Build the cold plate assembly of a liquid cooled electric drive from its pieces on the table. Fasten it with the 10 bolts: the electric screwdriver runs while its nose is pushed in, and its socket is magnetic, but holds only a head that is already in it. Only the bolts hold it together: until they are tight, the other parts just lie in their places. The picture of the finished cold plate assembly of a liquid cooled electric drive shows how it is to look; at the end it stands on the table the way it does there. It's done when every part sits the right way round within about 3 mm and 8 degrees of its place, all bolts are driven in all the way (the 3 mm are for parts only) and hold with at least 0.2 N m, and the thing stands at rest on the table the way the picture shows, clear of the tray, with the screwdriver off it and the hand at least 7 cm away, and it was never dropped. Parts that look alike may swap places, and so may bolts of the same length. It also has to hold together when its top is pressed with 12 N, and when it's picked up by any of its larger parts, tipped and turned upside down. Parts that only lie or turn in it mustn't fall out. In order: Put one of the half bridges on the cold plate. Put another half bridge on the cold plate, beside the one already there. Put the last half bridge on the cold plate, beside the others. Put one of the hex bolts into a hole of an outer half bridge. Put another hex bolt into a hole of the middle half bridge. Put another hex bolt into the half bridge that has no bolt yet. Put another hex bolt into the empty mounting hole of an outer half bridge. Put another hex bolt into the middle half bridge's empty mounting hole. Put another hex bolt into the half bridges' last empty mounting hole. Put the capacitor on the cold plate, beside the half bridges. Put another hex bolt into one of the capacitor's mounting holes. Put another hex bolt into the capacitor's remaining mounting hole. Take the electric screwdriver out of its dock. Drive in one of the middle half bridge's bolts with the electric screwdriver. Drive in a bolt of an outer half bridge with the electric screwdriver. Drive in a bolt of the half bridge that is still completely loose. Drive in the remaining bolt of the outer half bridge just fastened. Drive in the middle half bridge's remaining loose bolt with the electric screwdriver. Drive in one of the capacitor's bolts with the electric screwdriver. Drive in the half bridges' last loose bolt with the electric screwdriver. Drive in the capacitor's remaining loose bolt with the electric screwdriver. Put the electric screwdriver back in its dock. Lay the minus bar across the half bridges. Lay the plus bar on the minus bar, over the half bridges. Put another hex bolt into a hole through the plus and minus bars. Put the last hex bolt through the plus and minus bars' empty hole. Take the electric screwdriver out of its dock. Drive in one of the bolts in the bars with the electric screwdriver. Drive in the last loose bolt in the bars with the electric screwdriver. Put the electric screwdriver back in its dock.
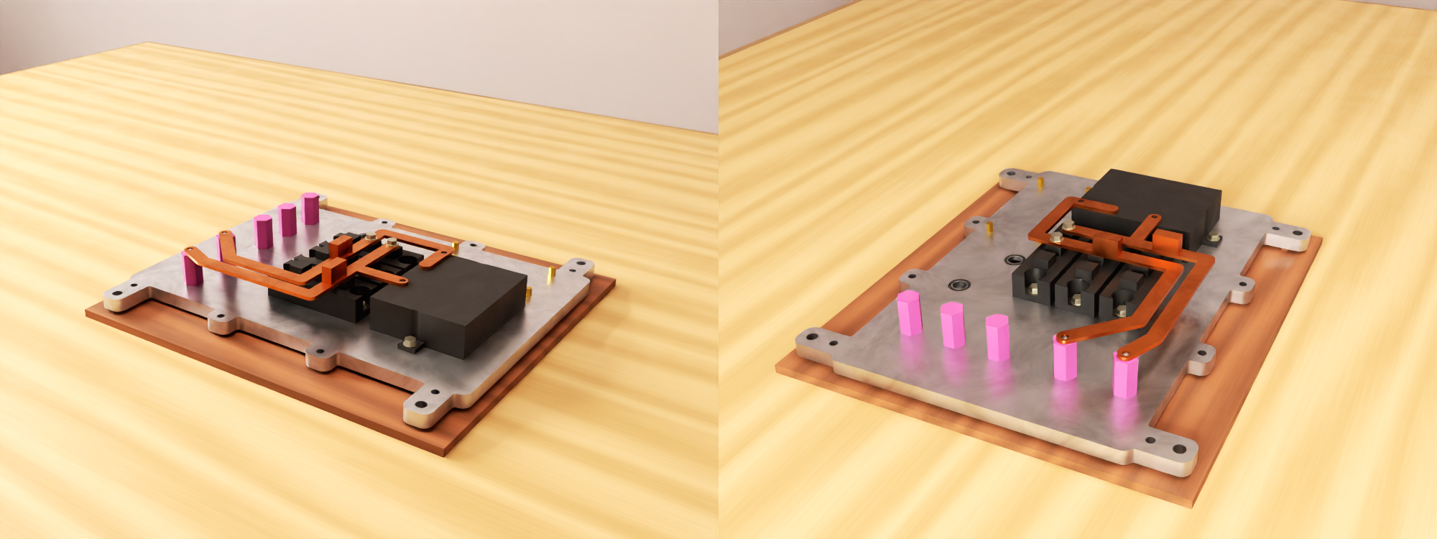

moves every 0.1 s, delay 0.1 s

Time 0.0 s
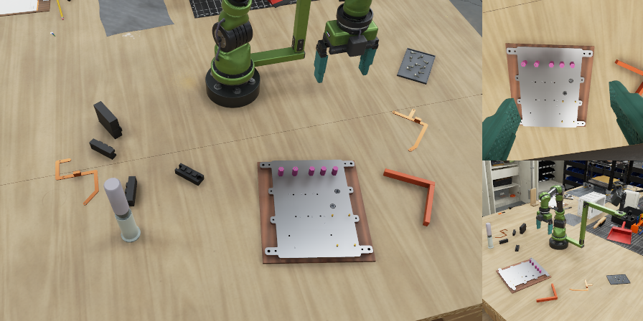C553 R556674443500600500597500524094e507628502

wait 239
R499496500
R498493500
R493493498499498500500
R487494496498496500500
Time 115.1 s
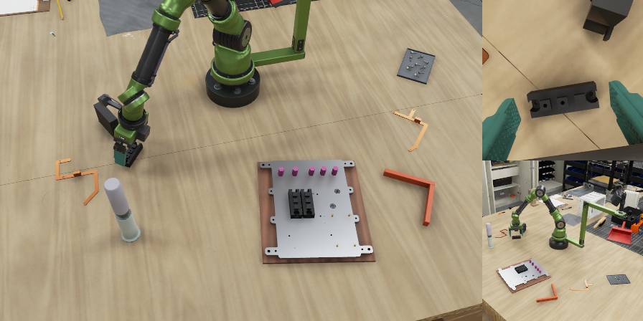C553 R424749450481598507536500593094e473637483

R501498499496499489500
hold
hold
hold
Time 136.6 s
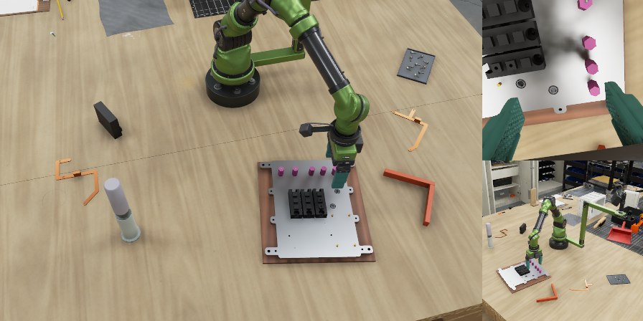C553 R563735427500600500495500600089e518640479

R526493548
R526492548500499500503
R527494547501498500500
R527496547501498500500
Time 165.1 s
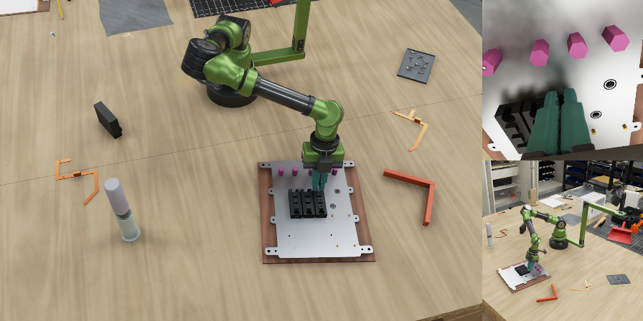C553 R551748418500598478600500502007e478669449

hold
R500500500500500500514
R500500500500500500506
hold
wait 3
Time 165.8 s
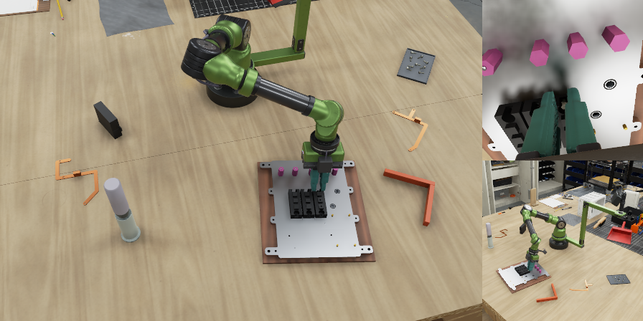C553 R551748418500598478600500502013e478669449

hold
hold
hold
hold
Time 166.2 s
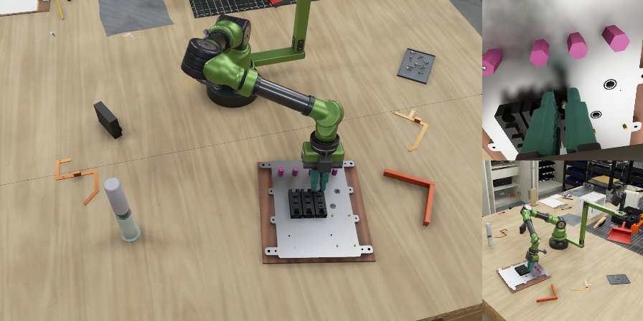C553 R551748418500598478600500502013e478669449

hold
hold
hold
hold
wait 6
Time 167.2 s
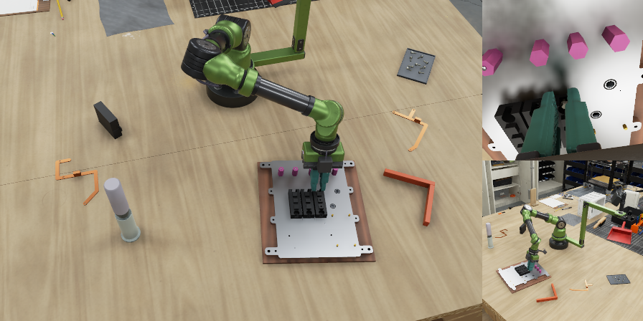C553 R551748418500598478600500502013e478669449

hold
hold
hold
hold
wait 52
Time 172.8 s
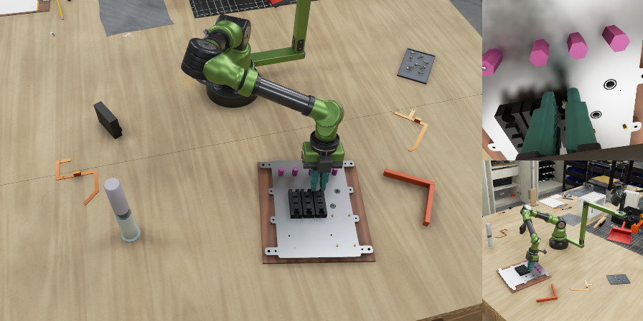C553 R551748418500598478600500502013e478669449

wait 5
R501498500
R501495501500499500500
R503492504500497500500e499498501
R507489509499495500500
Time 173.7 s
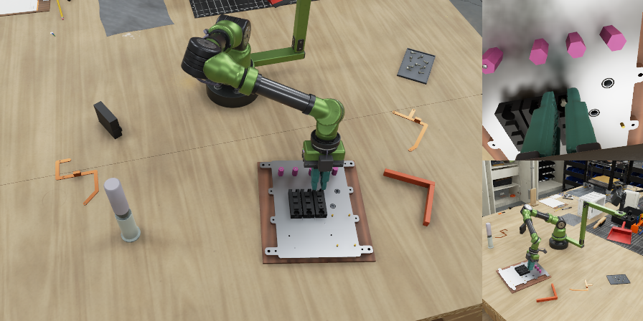C553 R551747418501598478600500503013e479669450

R513488516498491500504
R520489524498486500500
R525491531497481500500e510495501
R530493537497477499500
